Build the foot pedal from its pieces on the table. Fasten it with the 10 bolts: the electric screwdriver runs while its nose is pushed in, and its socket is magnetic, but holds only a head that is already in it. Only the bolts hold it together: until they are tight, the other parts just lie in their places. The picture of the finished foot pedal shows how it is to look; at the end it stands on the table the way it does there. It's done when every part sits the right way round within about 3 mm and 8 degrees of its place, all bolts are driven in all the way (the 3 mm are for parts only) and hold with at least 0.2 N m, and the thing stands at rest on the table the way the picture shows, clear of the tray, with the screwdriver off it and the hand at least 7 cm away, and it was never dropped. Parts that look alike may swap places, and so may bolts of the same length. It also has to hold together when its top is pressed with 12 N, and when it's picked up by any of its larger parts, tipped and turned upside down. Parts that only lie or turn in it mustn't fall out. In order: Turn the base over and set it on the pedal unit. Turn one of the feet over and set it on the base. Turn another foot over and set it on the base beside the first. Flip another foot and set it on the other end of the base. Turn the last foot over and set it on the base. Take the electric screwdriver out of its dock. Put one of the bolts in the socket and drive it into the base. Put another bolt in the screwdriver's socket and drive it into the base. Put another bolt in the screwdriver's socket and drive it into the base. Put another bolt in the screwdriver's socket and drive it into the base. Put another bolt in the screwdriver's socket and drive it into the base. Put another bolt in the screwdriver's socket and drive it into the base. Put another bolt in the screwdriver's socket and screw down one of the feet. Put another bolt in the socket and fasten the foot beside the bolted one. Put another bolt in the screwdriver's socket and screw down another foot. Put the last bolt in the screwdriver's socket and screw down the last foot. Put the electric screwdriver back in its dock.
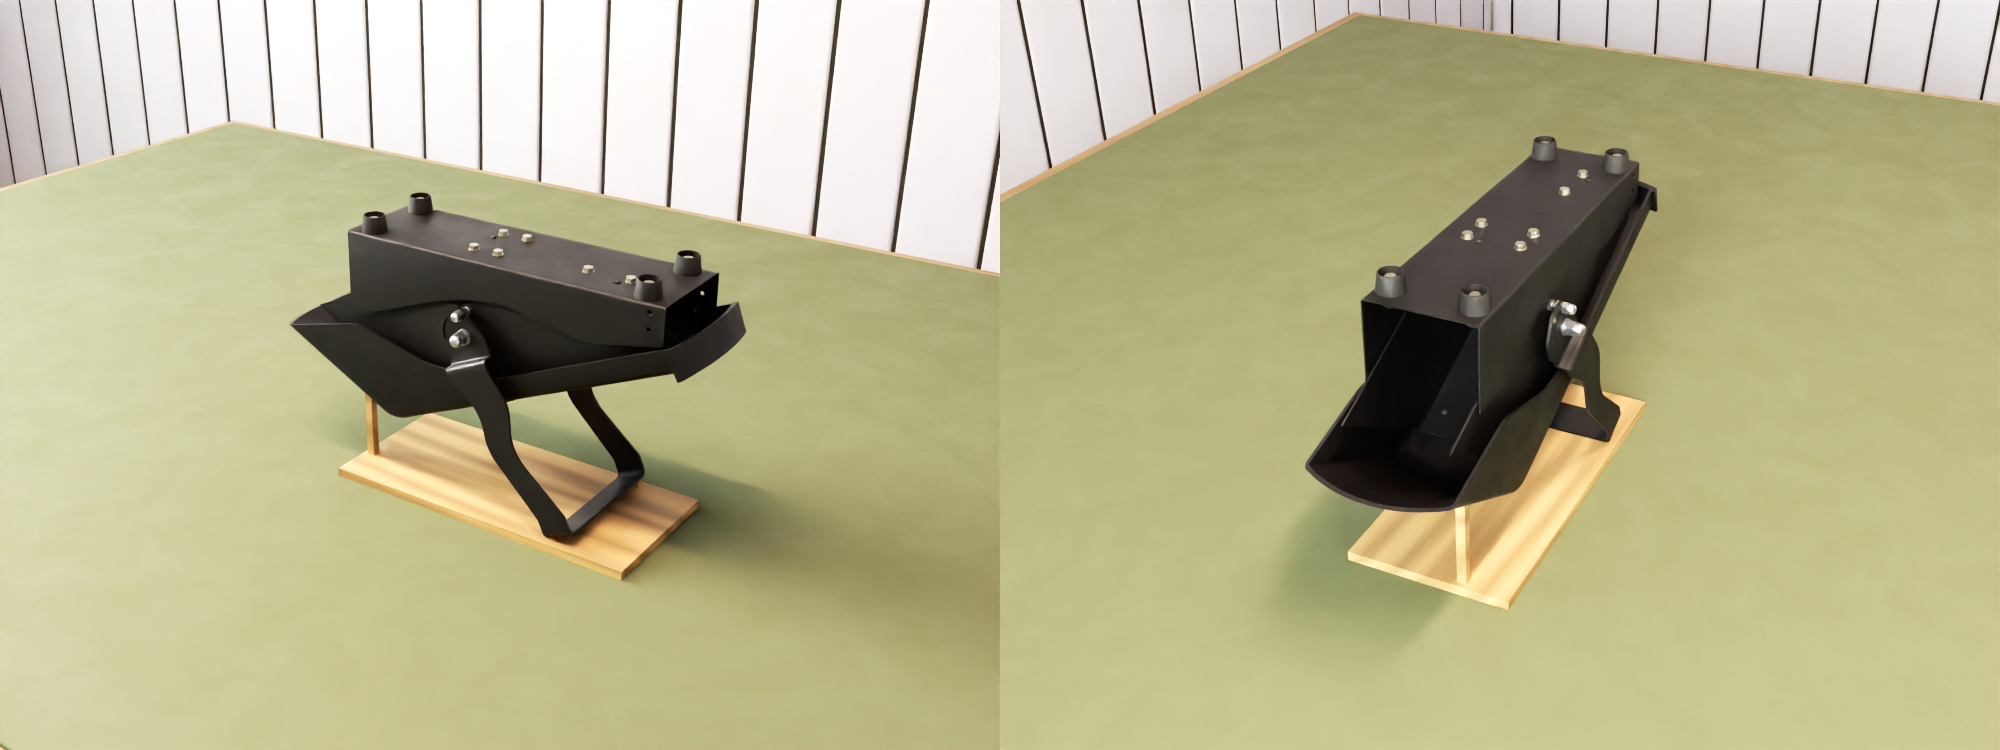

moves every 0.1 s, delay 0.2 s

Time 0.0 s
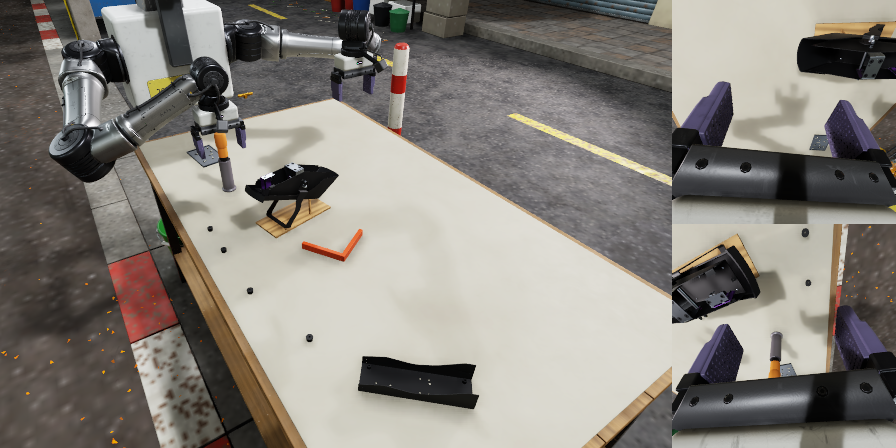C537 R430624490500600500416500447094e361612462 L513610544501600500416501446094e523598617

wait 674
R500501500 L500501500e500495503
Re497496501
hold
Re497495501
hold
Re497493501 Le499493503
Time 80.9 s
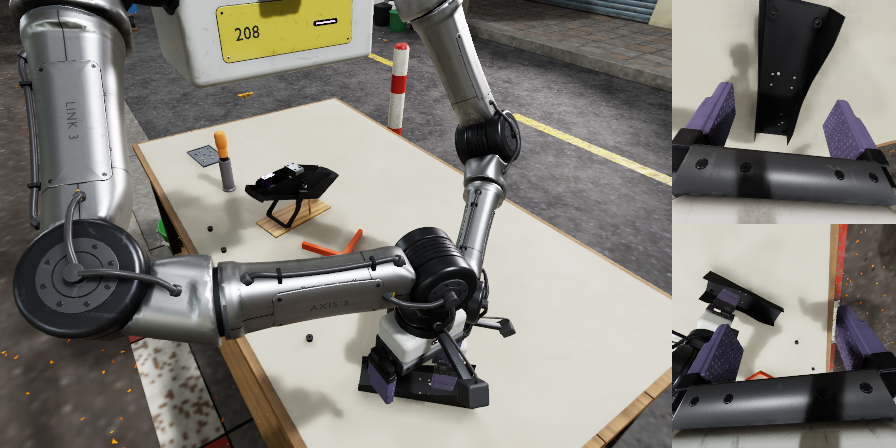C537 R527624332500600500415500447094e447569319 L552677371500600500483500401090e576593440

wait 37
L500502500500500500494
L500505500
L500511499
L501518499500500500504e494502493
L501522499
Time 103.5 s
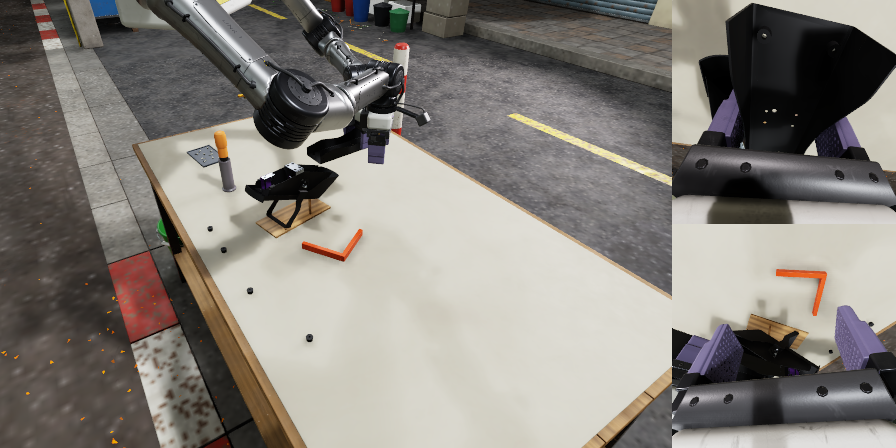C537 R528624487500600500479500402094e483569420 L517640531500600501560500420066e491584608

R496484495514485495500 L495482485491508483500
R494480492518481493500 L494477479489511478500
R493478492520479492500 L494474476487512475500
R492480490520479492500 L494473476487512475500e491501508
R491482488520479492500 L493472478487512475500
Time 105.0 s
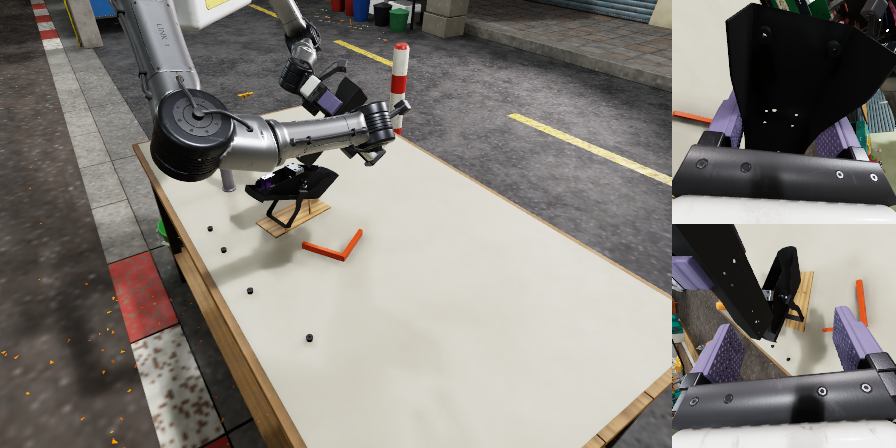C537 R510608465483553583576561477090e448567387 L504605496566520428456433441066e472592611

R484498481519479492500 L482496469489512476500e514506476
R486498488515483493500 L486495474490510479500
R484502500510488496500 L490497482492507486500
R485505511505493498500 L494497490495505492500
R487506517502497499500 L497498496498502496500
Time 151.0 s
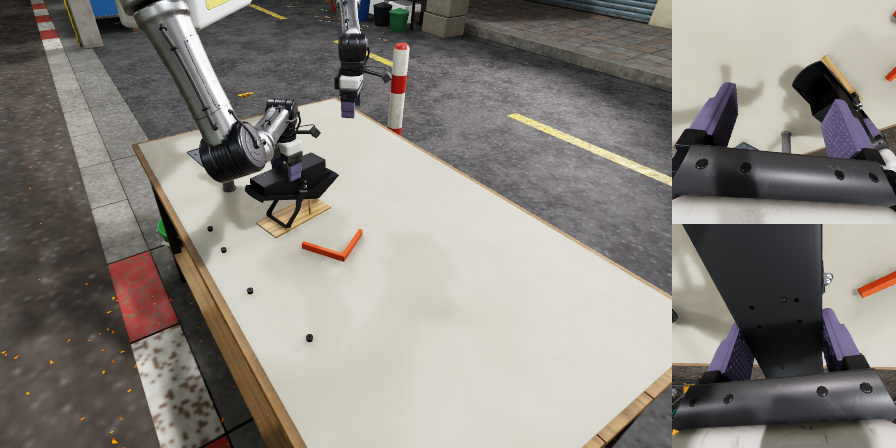C537 R466657516499600500570500428072e451598437 L513627558501600500479500402085e503549633

hold
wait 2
R500498500
R500494500
R500486500
R500480500
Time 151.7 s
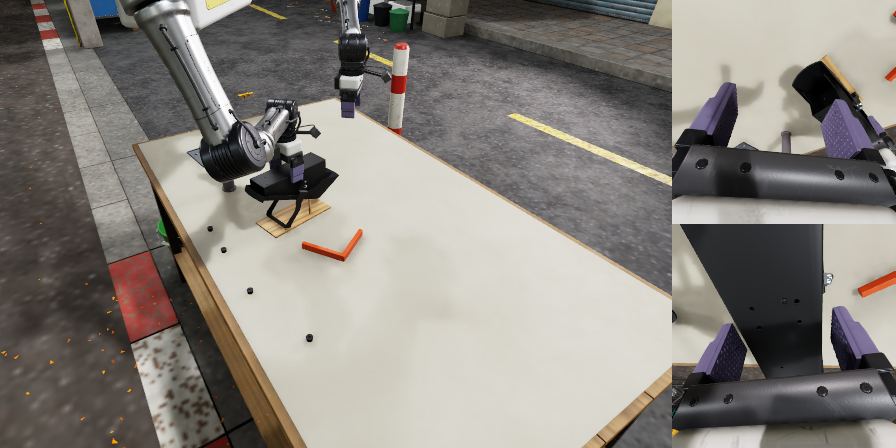C537 R465656516499600500570500428086e451598437 L513627558501600500479500402085e503549633

R501478499
R502479495499499501460
R504482483497497501460
R505485469495495502460e511488477 L500500500
R507487457493493503500
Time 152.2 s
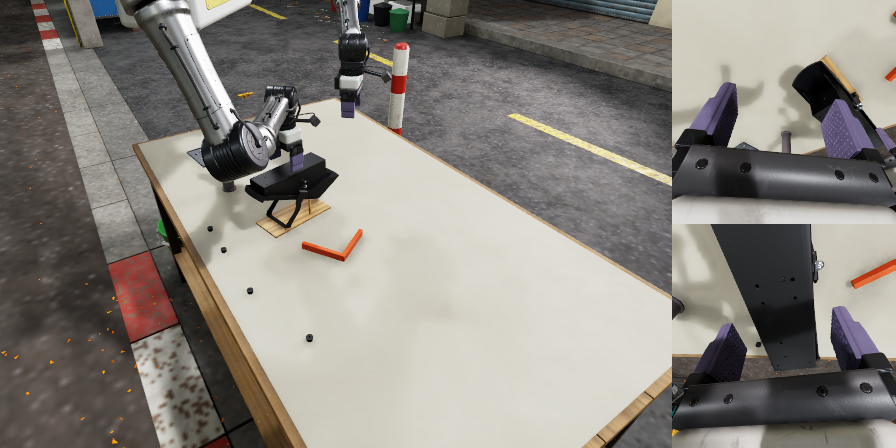C537 R466647515499600499570500429086e453597435 L513627558501600500479500402085e503549633

R509489450492491503500
R509490448491490503460
R508490449491491504466
R509490450491491504500
R510490451492492503500
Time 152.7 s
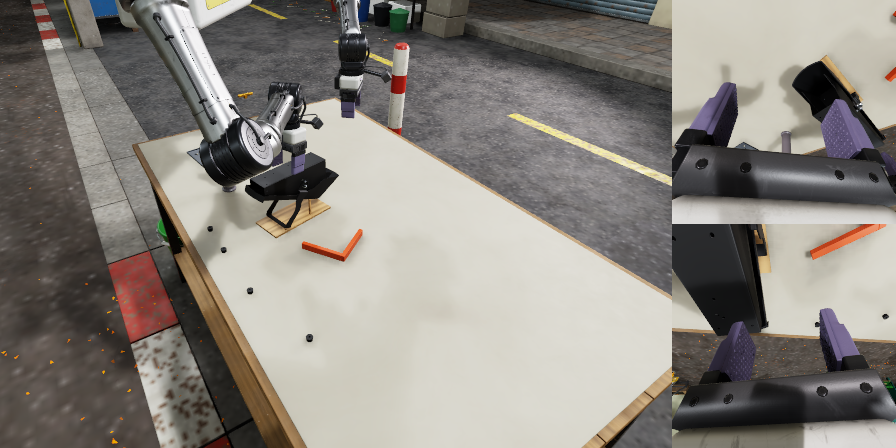C537 R469640493495599487579496439061e458589419 L512627558501600500479500402085e503549633

R510489450491492503500
R509489449491491503500
R509496449491491503500e500475471
R509506450491491503500
R509517454491491503500
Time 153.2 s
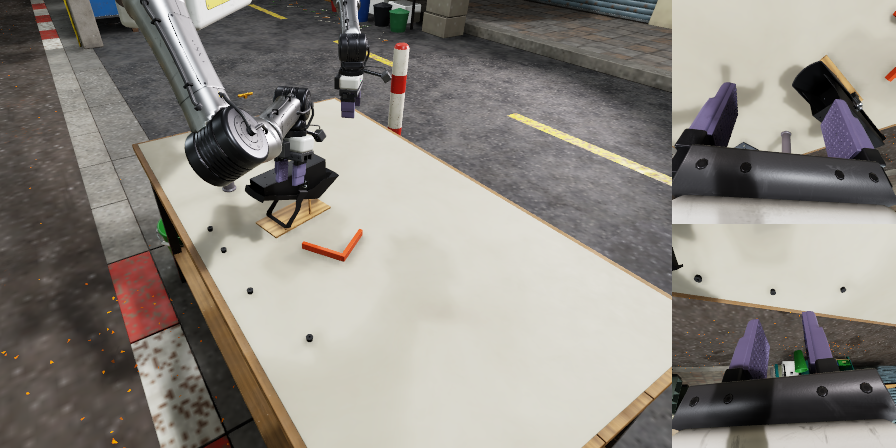C537 R474634466493595470588492454036e458577401 L513627558501600500479500402085e503549633

R508525457491491503500
R508528459491491503500
R508529460492491503500
R509530460492491503500
R510531458492491503500
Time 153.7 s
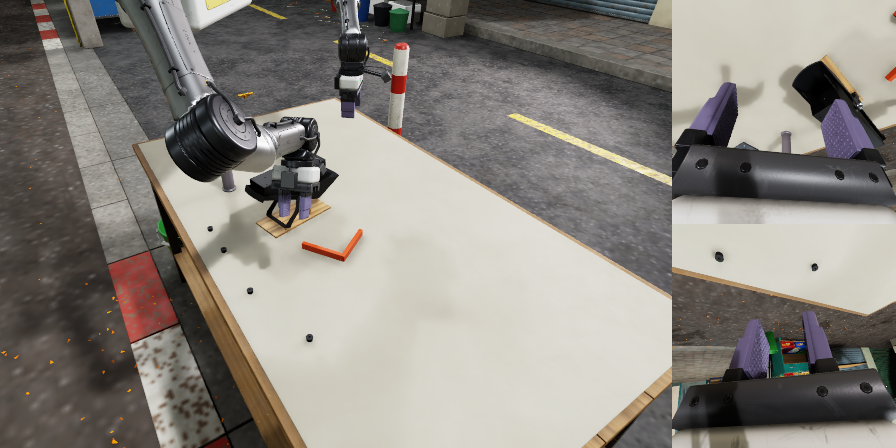C537 R478643441493589454595492471036e456569392 L512627558501600500479500402085e503549633

R510531458492491503500e502499501
R509531458491491503500
R510530459491490503500
R509530459491490503500
R508529461492491502500
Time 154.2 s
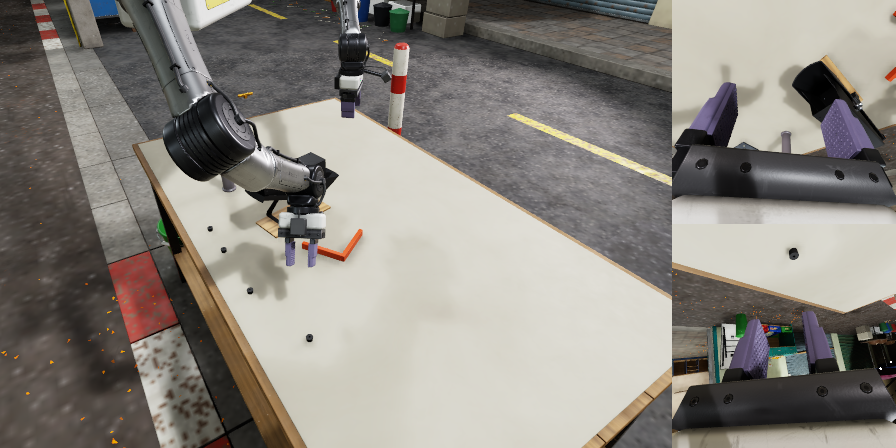C537 R483662417497579439599496490036e456570393 L513627558501600500479500402085e503549633

R507529465493493502500
R504527475496495502500
R502524485498497501500
R500517494499498500500
R500510499
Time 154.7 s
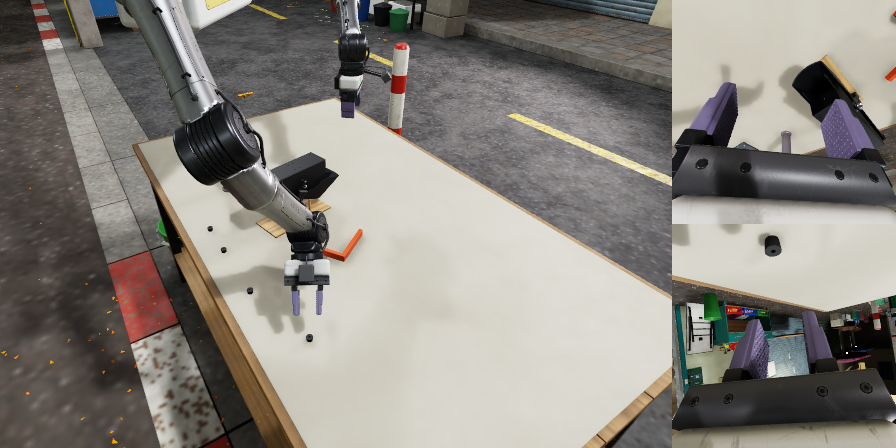C537 R487675399502571430600500503036e456575398 L513627558501600500479500402085e503549633

R500504501
hold
R500500500
hold
hold
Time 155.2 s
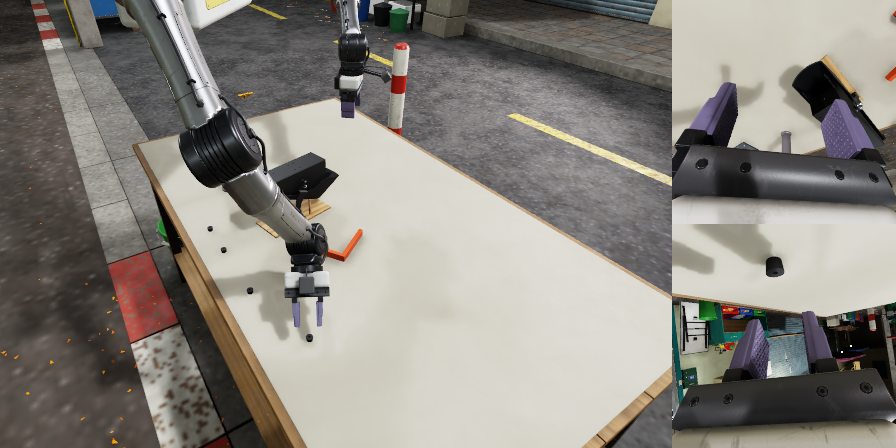C537 R487681398503571429600500505036e456578401 L513627558501600500479500402085e503549633

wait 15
R500500500500500500492
R500501500
R500503500
R500507500
R500511500
R500514499
R500515499
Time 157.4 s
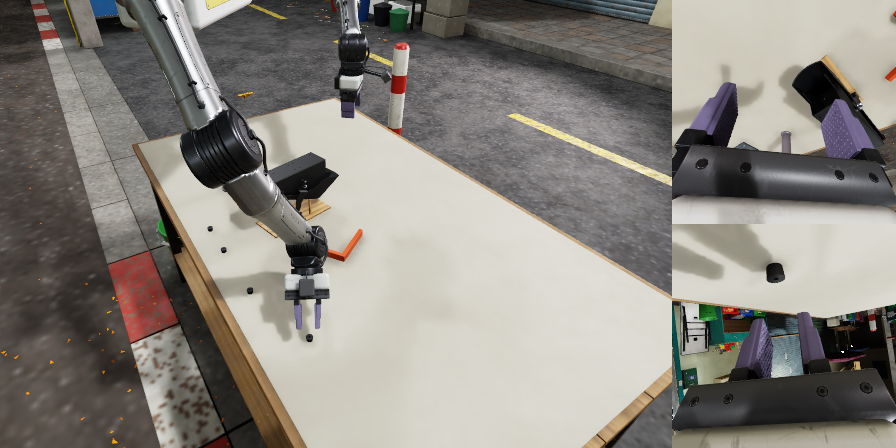C537 R487683398503571429600500505028e456580404 L513627558501600500479500402085e503549633

R500513500e503508513
R501510500
R501507500
R499507500
R499505501
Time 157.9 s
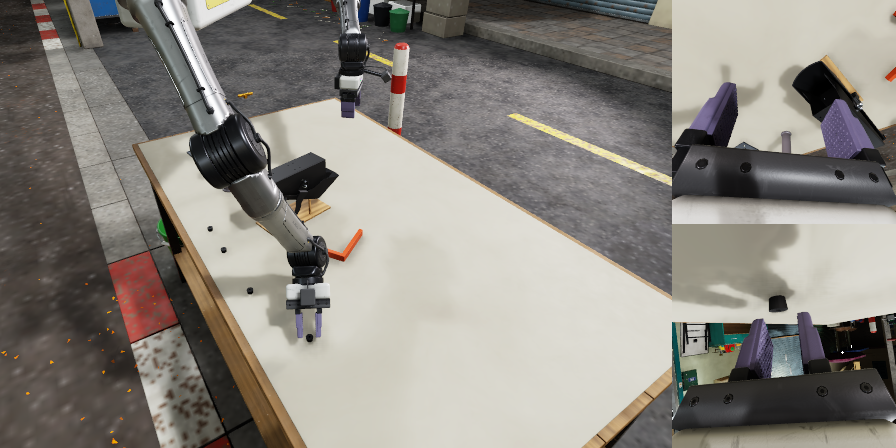C537 R487689397503571429600500505028e457583409 L513627558501600500479500402085e503549633

R500503500500500500472
hold
hold
hold
hold
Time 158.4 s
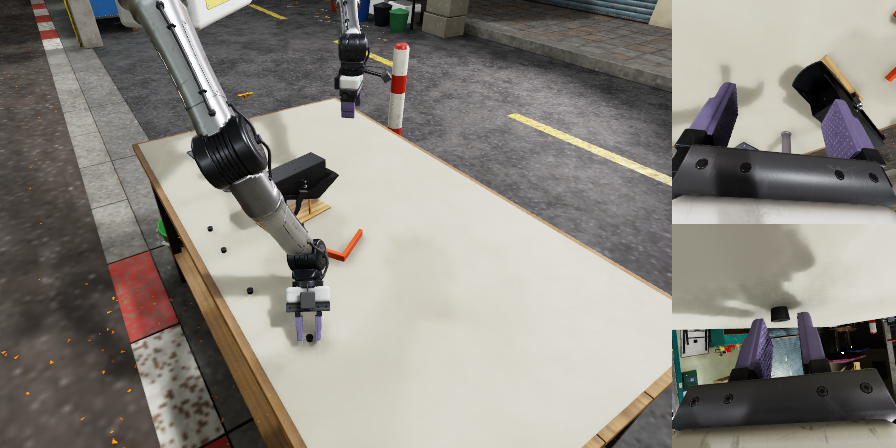C537 R487691397503571429600500505028e457585411 L513627558501600500479500402085e503549633

R500500500
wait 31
R500499500 L500500498499501500460
R500496500 L501499494498503501460
R500490500 L503498485493507502460
R500483500 L504496474487513504500
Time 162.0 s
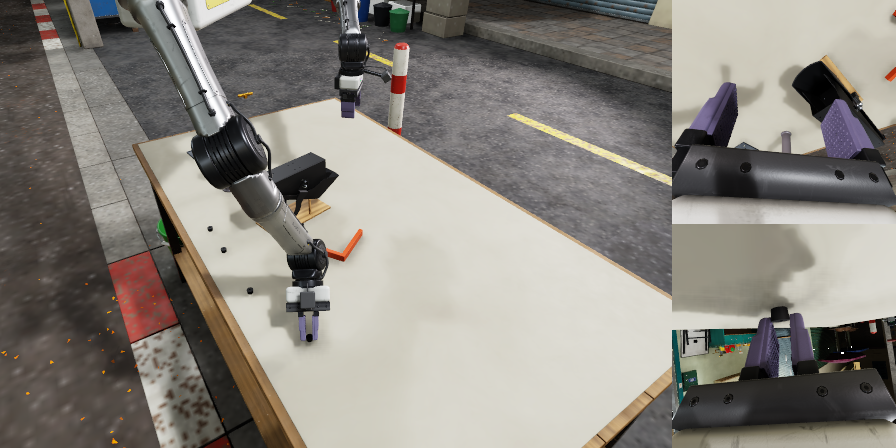C537 R487691398503571429600500505015e457584411 L512627557501600499478499402085e503549633

R502479507504501497500 L504494466483517505460
R505477518510502492500 L504492461481519505465e512499488
R508476529515503488500 L505492460480520505500
R510476538518503485500 L506492460480521506500
R511475543520503484500e493484480 L505493461480520506500
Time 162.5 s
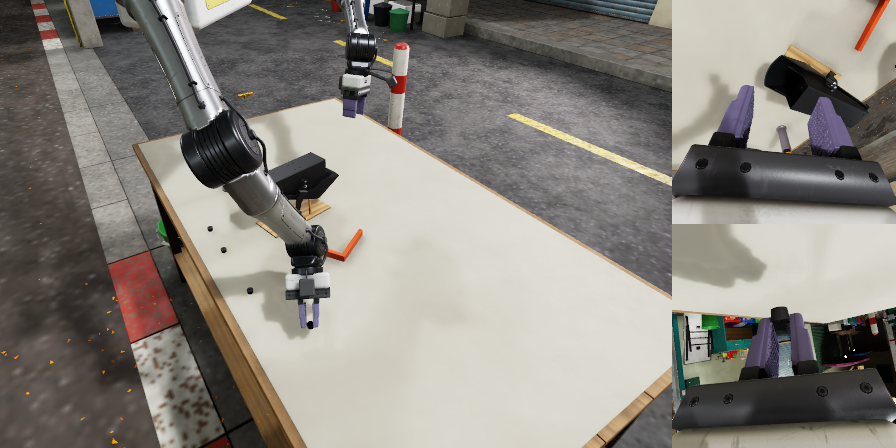C537 R488682401507575434600494503015e456578401 L514625543491597477457475413051e507549629

R512473547522503482500 L504492461480520506500
R514473548523504481500 L503491462480521505500
R513474550524504482500 L504491462480521505500
R513474550524503482500 L504491462480521506500
R513473550523503481500e489502496 L505490462480521506500
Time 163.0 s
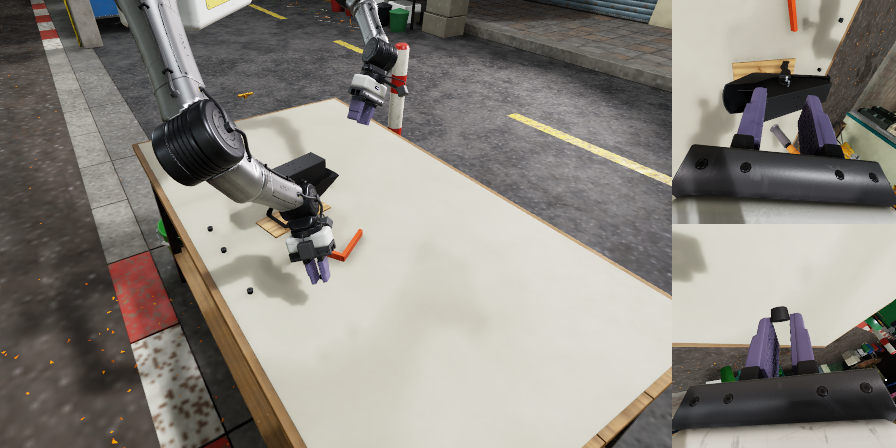C537 R494668424529588464593465489015e451570391 L516621522466581453435444449034e513553618

R513472549523503481500 L503491464480520505500
R513471550523503481500 L502491467481518505500
R512471549523503481500 L501493474485515504500
R512471549523504481500 L501496483490510503500
R512471547523503482500e489517513 L501499492495505501500
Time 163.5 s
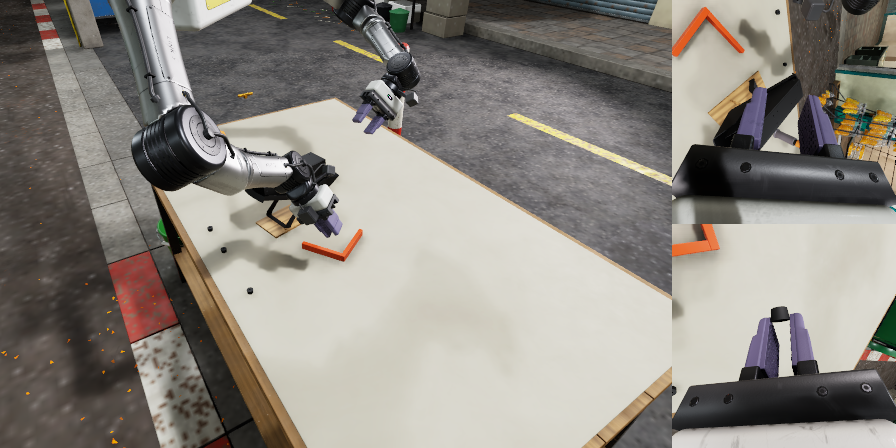C537 R501653450558581497576445465015e444572389 L518616503439557445432426498034e515564600

R510471546522503483500 L500500497
R510470544521503483500
R511469546522503482500e489524524
R511468546522503481500
R510468544522504482500e492524531
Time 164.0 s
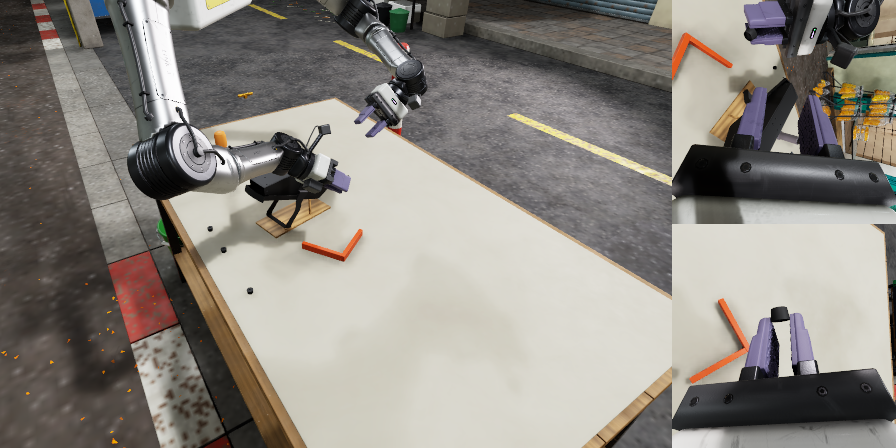C537 R508636477583550522551444435015e437584399 L518614498432550446435425512034e516567593

R508473535518503486500
R506482522512502490500
R503490511506501494500
hold
hold
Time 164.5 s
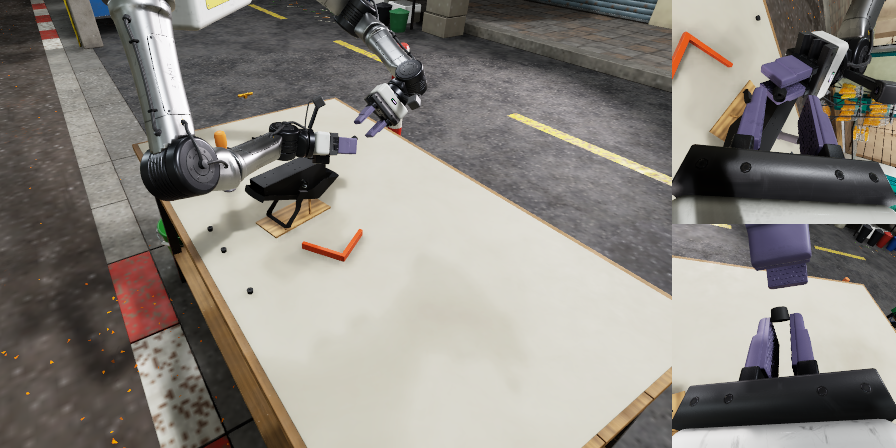C537 R513623495594519529534456417015e434593411 L518614498432550446435425512034e516567593

hold
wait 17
L500500500500500500492
L499501499
L497502498
L494503496
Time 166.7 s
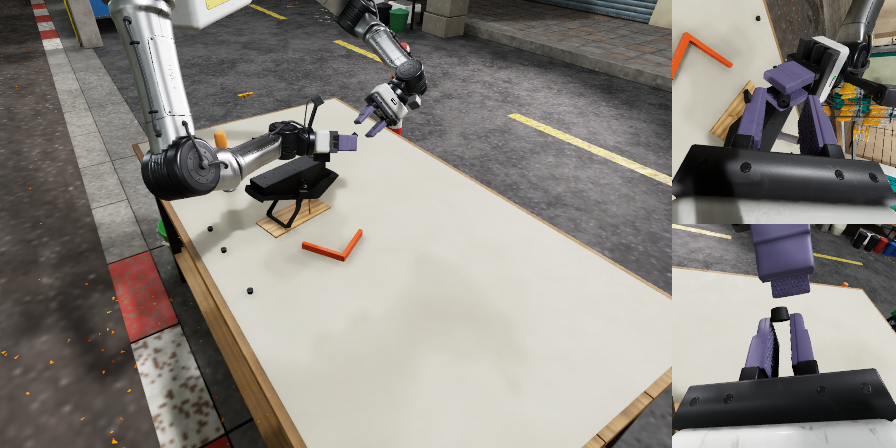C537 R513622495594518529534457416015e434593411 L518614498432550446435425512034e516567593

L492504495
L493504495
L494503495
L496502496
L497502497
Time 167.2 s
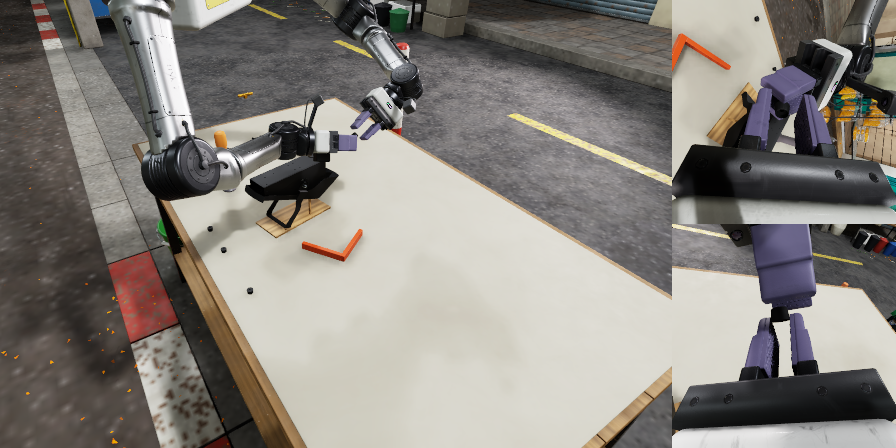C537 R513622495594518529534457416015e434593411 L514616496432550446435425512026e515568592

L498502499
L499501499500500500474
hold
L500500500
hold
hold
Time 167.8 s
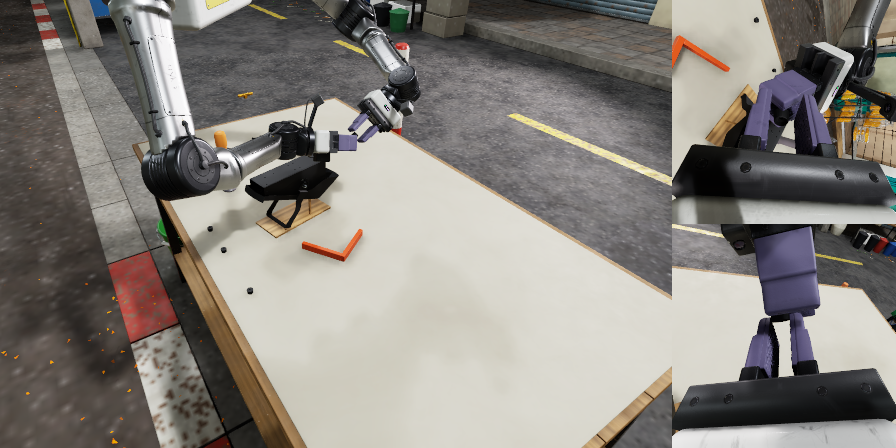C537 R513622495594518529534457416015e434593411 L513617495432550446435425512026e515569591

hold
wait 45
R500500500500500500514
R500500500500500500513
hold
hold
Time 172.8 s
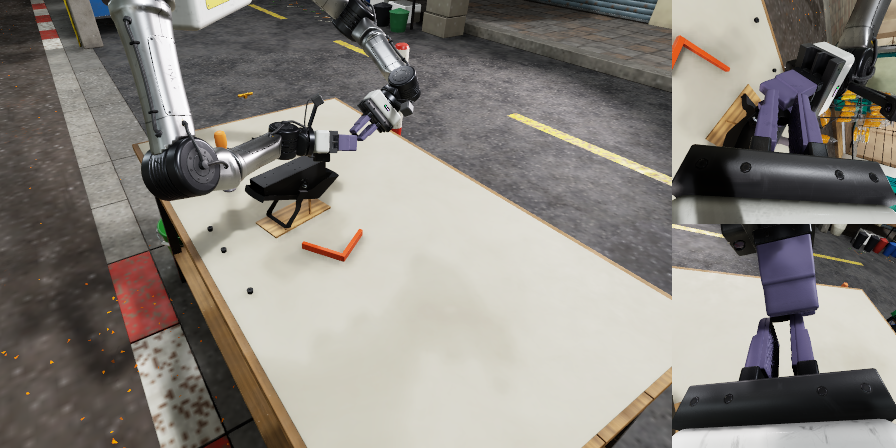C537 R513622495594517529534456416015e434593411 L513617495432550446435425512015e515569591

hold
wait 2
R499501499 L501499501
R497503497 L503498502
R492507493 L505496505
R487510489500500500508 L505495508501501498500
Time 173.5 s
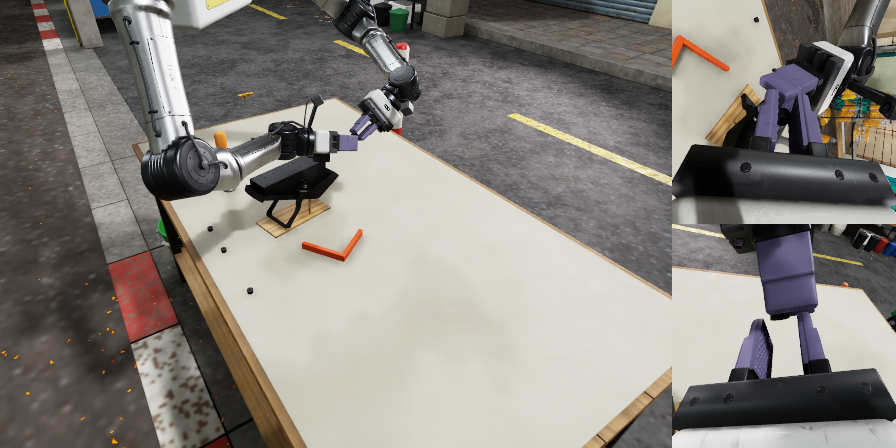C537 R512623495594517529534457416028e434593411 L514617495432550446435425512015e515569591

R481515485497499502500 L493499508502505494500e505491507
R479519483493498504500 L476506506503509489500
R476522479487497508500 L462513503504512485500
R474523478481496512500e496486479 L456516502504513483500
R473524475477495514500 L454517502504514482500
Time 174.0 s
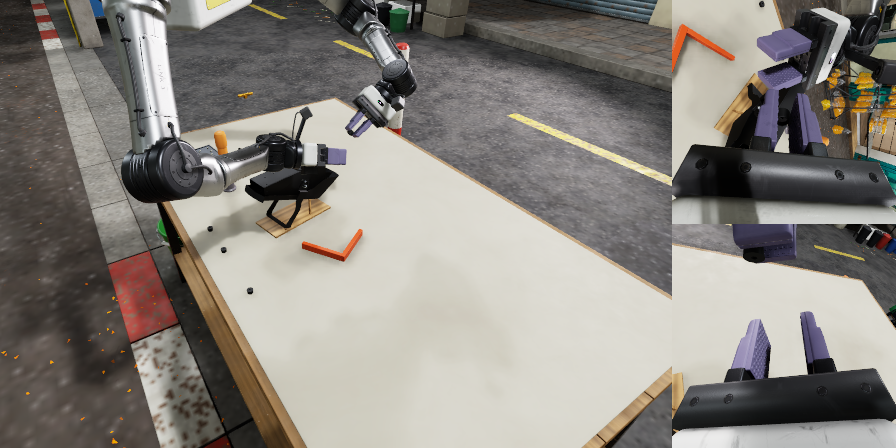C537 R504630488593524529537452420036e428591406 L508618499434560454428433516015e516566594

R473525474474494516500 L454517503505515481500
R472526473474494517500 L453518503505516480500
R474525473475494516500e508487487 L454518501505515480500e504502478
R474525472474494516500 L453517501505515480500
R472525471473494516500 L453516502505515480500
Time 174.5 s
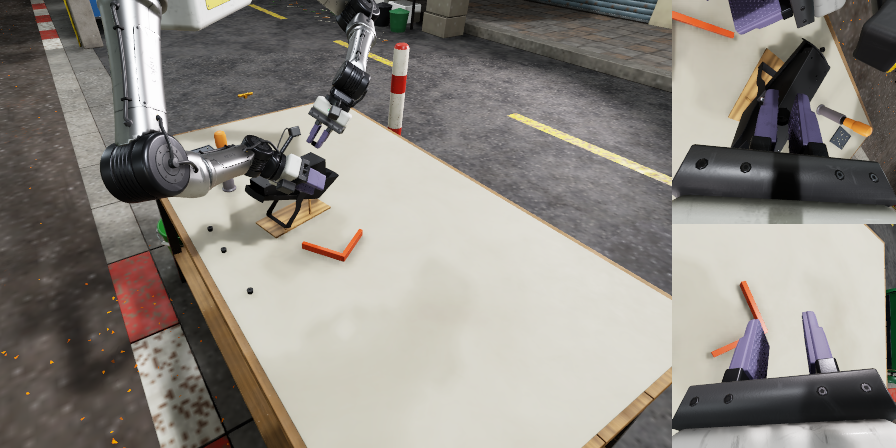C537 R489643474578559519560437450036e427584396 L484627500450583475415459534015e517566591

R470526470473494517500 L452516503505515480500
R470527470472494517500e509499500 L453515502505515480500
R473524471473494516500 L455514501505514481500
R473521473475495516500 L458513501504514482500
R471522473474495516500 L464514502503512486500
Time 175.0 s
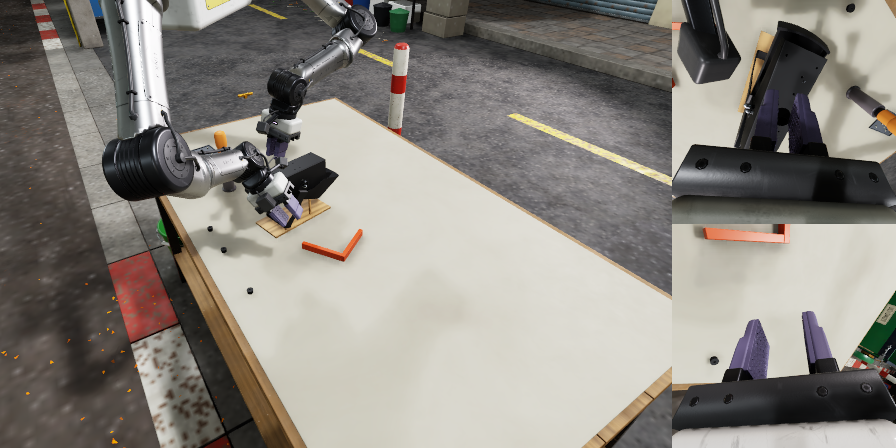C537 R473657459555583491582444489036e430580393 L459636502480598493417487555015e514573573

R471523472473494516500 L473515502503508489500
R473523473473494516500 L485516502502505493500
R473520473474495515500 L494516500
R474520474476495515500e504511516 L499513500
R475521474477495514500 L500508501
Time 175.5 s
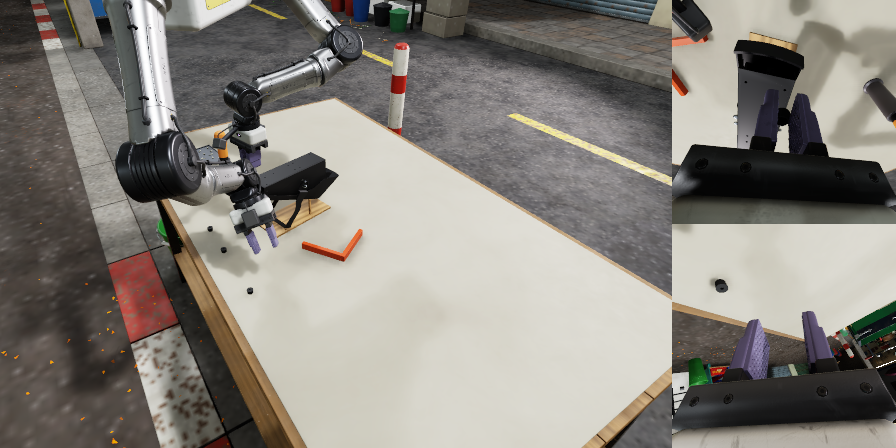C537 R458668444533583455594473519036e432584397 L444644503500600498426501567015e504582557

R483520480482496510500
R490519490490498506500 L500501500
R496515497496499503500 L500500500
R498511499499500501500
R499506500
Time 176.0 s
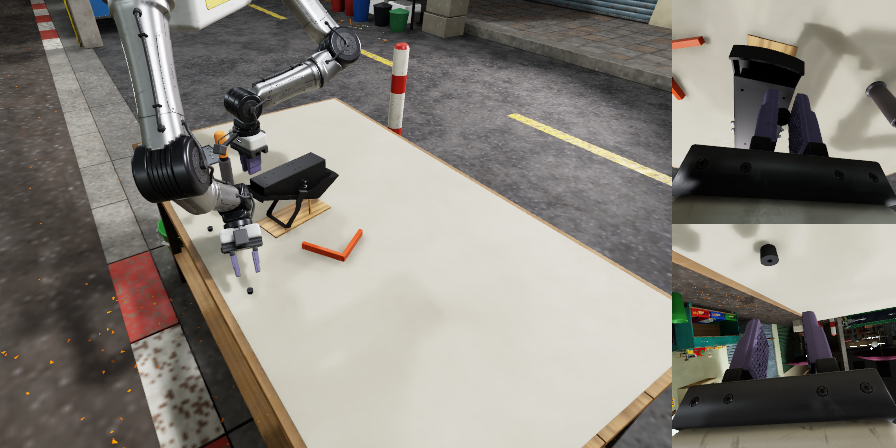C537 R449679434522571433595499530036e433590405 L444647503500600499426501567015e503583557

hold
hold
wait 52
R500500500500500500492
R500501500 L500501500
R500503500 L500502500
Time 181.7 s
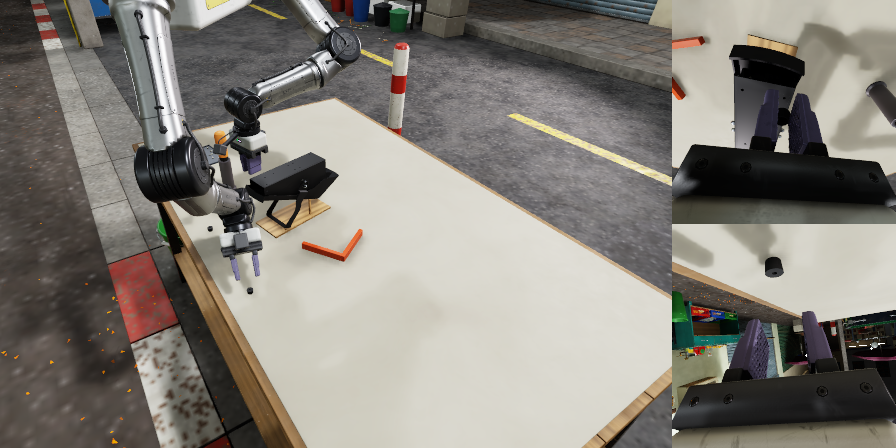C537 R448681434521571433595500530036e433591407 L444647503500600499426501567015e503583557

R500507501 L500505500
R500511500 L499508500
R500513500 L499509501
R500514500 L499509500
R500513500 L499508501
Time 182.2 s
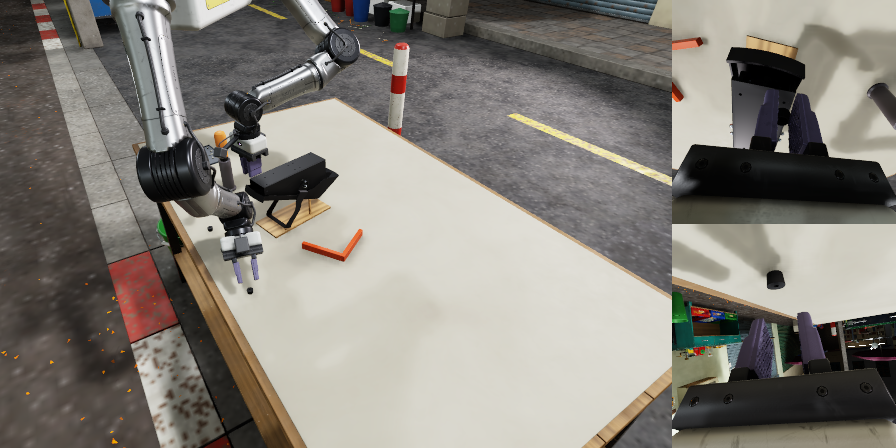C537 R448685434521571433595500530028e432593410 L444650503500600499426501567015e502584557

R500510499 L499506501
R500508500 L500504501
R500507500 L500503500
R500505500 L500503500
R500503499500500500472 L499502500500500500514
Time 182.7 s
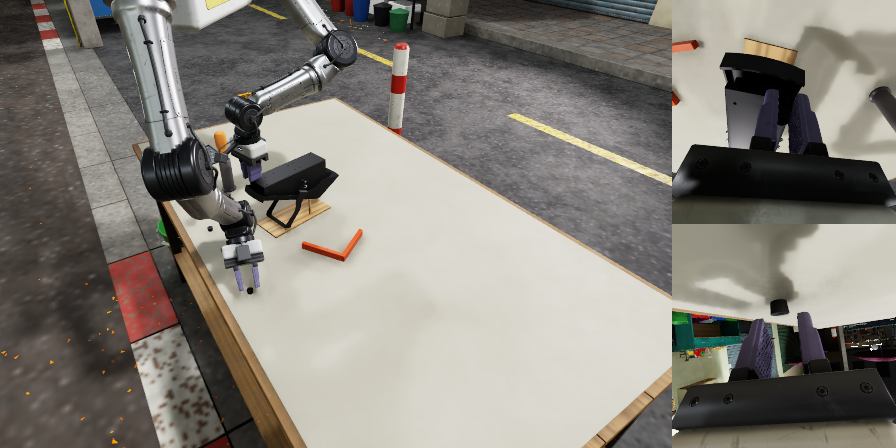C537 R448690434521571433595500530028e432595413 L444653503500600499426501567015e501585558

R501501500 L500501500500500500509
hold
hold
hold
L500500500
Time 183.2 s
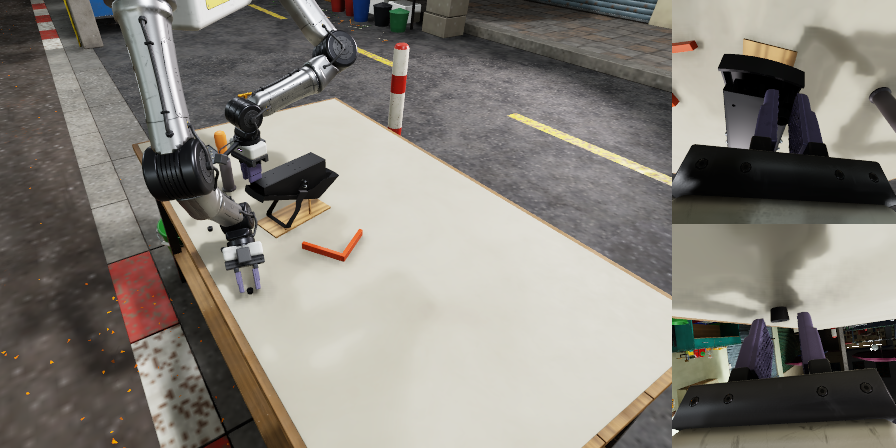C537 R448691434521571433595500530024e432595414 L444653503500600499426501567018e500585558

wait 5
L500499500
L500498500e503497497
L500494500
L500490500
L499487500
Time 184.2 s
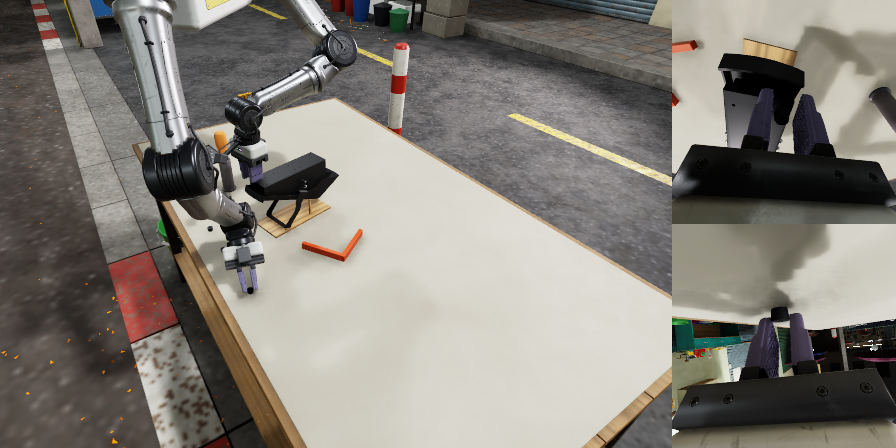C537 R448691434521571433595500530015e432595414 L444653503500600499426501567024e501584557

L500485500
L500488500
L500493500
hold
hold
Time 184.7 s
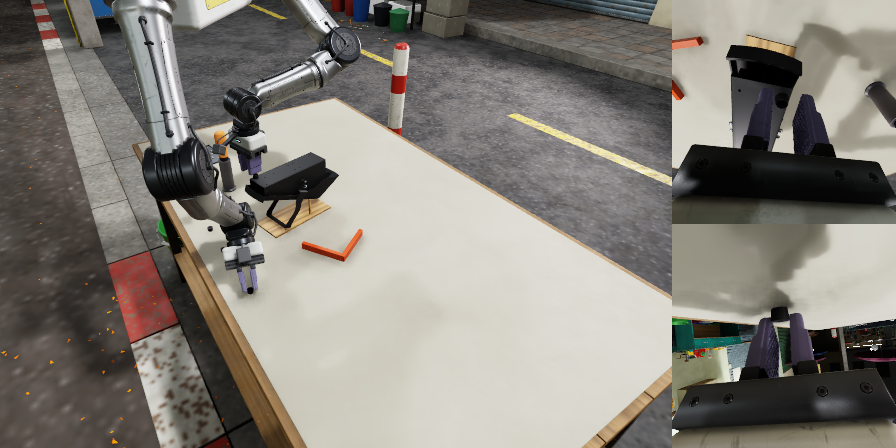C537 R449691434521571433595500530015e432595414 L444646503500600499426501567024e503582557

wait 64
L501499500500499500510
R500498500 L505498500500498502500
R500494500 L511497500499497505500
R501488500 L524491500498493510500
R503482502501501499500 L535485499496489515500
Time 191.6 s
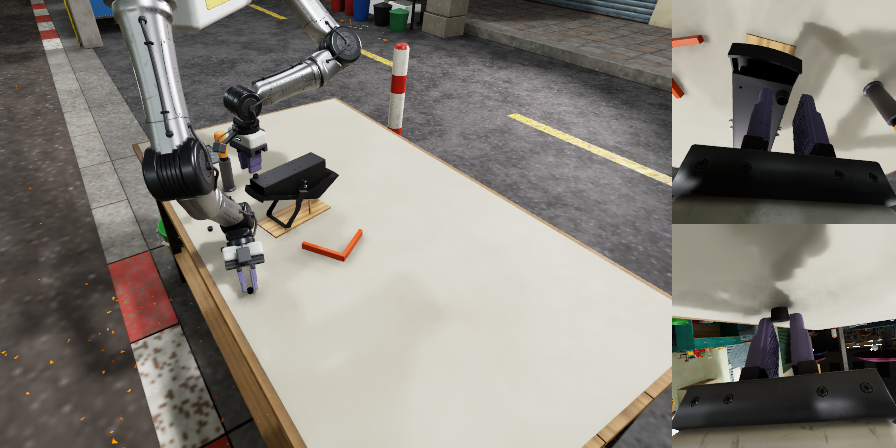C537 R448691434521571433595500530015e432595413 L445645503498600498425499566027e505581559

R511478509507502495500e505489482 L545481499496486518500
R519475517514503491500 L548480499495485519500
R526472524521505487500 L548480498495485519500
R530470530525506485500 L547481497495486519500
R533470533527506483500 L545482497495486519500
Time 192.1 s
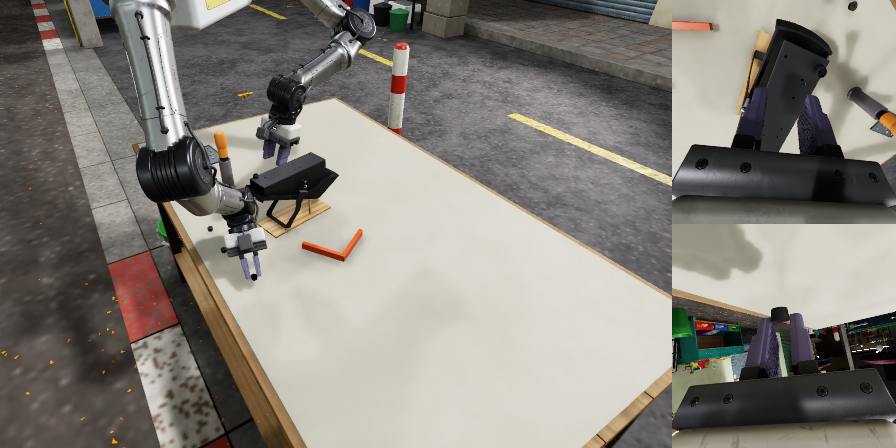C537 R454679439526578443596487526015e434589404 L466637502470595488415479548034e516570579

R534471534528506483500 L544483498495486518500
R534471536528506483500e502490489 L543483499496486518500
R534470537528506483500 L545482498496486519500
R535470536527506483500 L548480498495486519500
R534469534527506483500 L549479498495485520500
